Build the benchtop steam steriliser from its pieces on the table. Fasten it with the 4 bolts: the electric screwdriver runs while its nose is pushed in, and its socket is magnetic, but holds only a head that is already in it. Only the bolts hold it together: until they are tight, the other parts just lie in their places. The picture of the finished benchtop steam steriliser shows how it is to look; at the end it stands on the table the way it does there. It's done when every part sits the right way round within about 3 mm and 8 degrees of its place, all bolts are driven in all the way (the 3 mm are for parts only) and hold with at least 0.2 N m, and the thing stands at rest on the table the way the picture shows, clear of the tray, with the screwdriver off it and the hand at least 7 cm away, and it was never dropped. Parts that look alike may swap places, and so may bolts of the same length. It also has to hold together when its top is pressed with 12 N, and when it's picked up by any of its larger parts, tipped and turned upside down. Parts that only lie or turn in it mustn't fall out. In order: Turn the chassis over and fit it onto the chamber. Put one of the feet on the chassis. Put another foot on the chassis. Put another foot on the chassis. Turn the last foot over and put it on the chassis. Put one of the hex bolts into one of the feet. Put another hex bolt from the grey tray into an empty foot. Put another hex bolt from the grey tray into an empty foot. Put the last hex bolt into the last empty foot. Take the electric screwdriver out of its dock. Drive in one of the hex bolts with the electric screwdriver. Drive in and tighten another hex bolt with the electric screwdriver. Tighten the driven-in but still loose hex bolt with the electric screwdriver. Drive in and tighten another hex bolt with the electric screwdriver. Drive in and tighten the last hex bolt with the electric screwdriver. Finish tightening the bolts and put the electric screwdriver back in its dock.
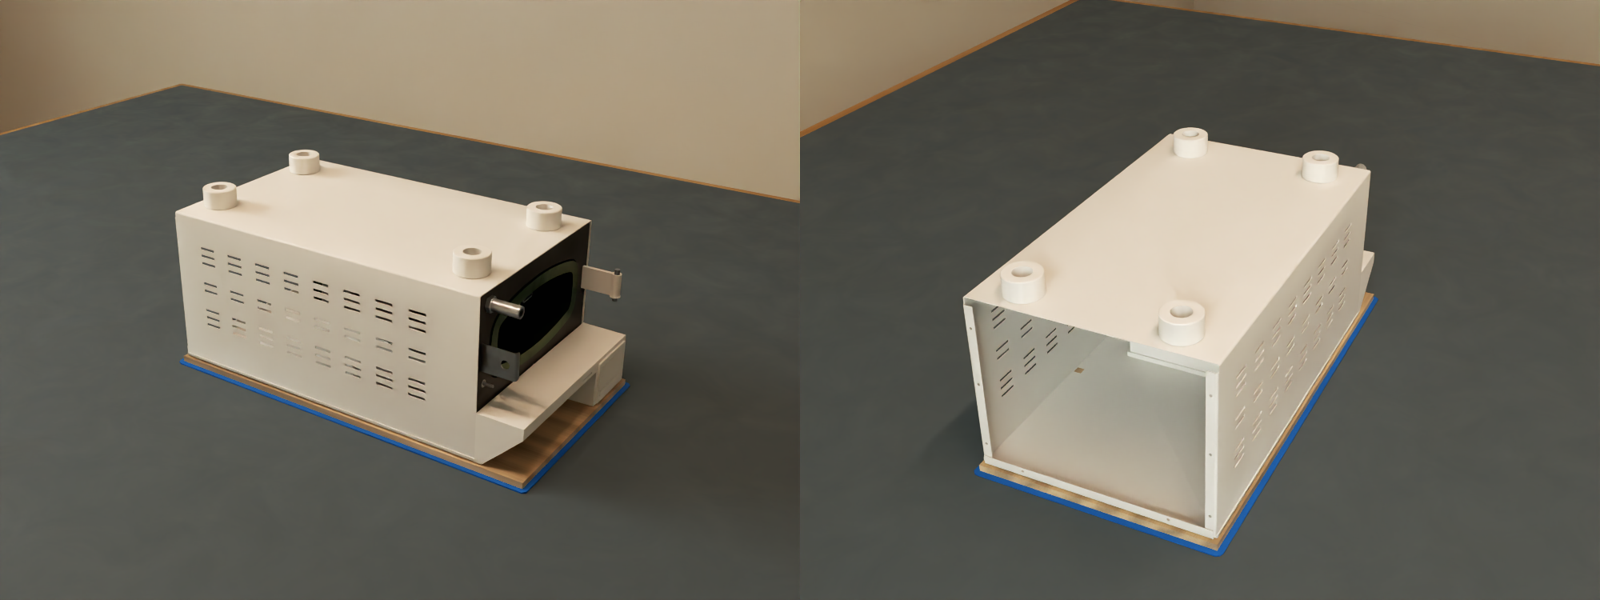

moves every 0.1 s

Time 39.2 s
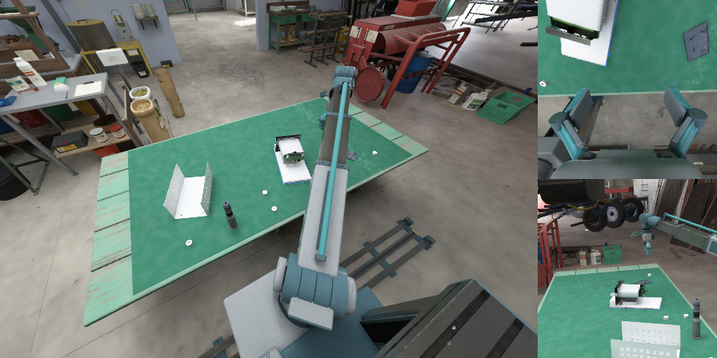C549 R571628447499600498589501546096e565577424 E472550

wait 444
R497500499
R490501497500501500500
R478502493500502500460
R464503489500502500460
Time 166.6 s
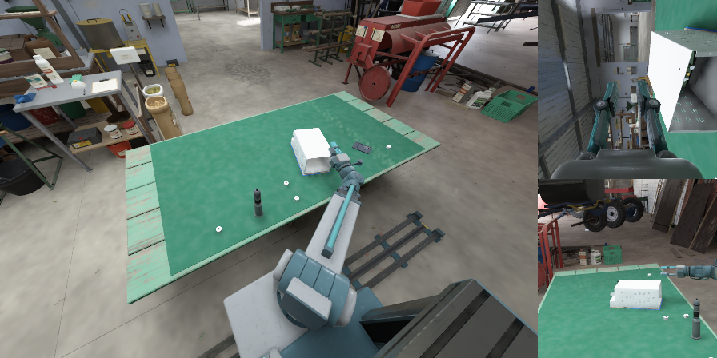C550 R581649428484497599499600503026e578645352 E472550

B500451500
B500446500
B500442500
B500437500
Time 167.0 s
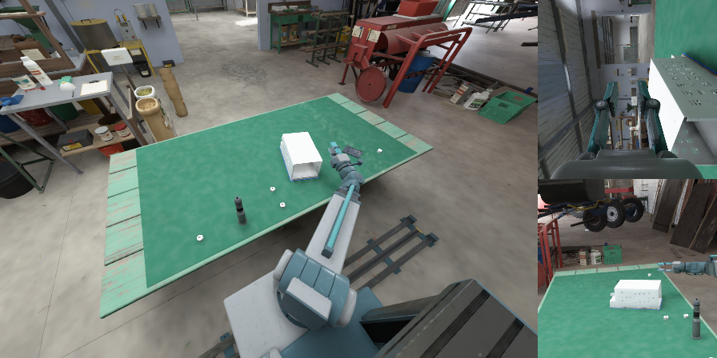C549 R586648432483497599499600502026e582644355 E472550

B500434500
B500431500
B500430500
B500430500
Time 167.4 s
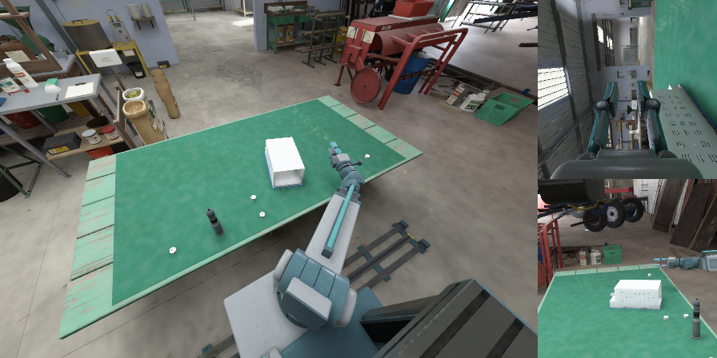C549 R582645432482497598499600502026e579641355 E472550

B500431500
B500432500
B500434500
B500438500
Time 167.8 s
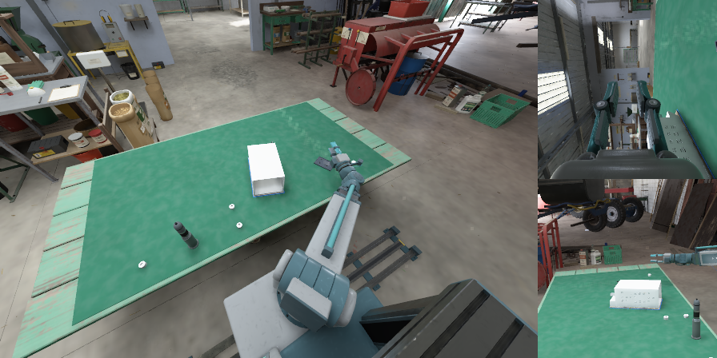C549 R584647431484497599499600502026e579643354 E472550

B500443500
B500448500
B500453500
B500459500
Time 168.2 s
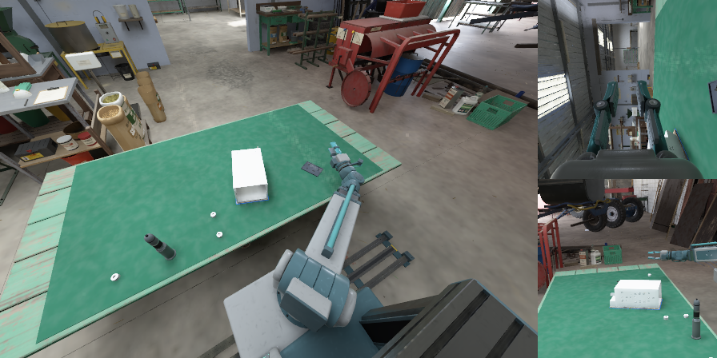C549 R583649434483497599499600502026e578645356 E472550

B500467500
B500475500
B500482500
B500490500
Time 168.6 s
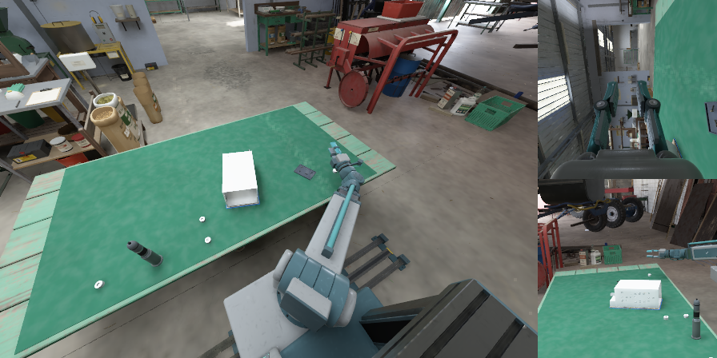C549 R583649428484497599499600502026e579644350 E472550

hold
hold
hold
hold
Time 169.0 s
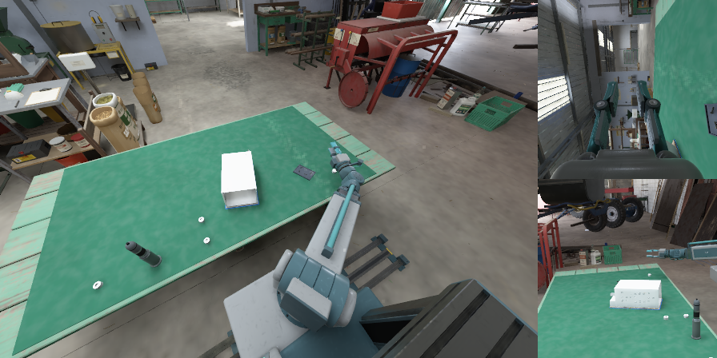C549 R584648428484497599499600503026e579644350 E472550

hold
hold
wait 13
R499497500
R498490500
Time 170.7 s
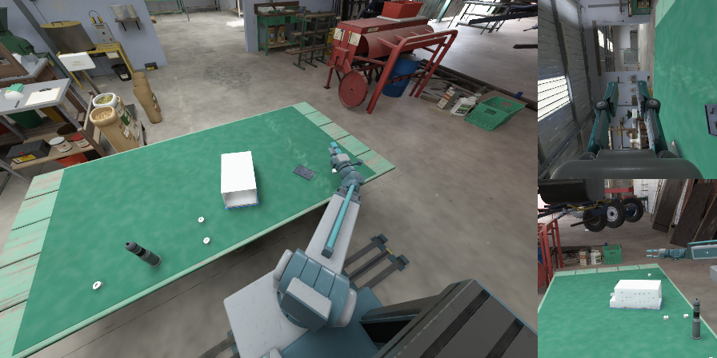C549 R582646426484497599499600503026e576642349 E472550

R491481500499497500500
R480472500498493501500
R465468499497489502518
R452469498496485503500
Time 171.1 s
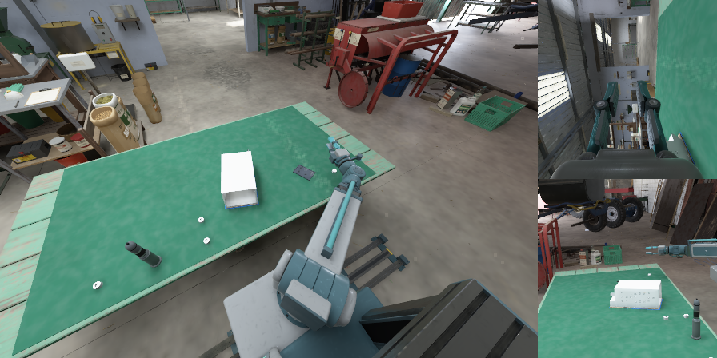C549 R576638426478499597497600500026e574634349 E472550

R442474496495482503500
R438481494493480503500
R436486492492479503500
R435491491491479503500
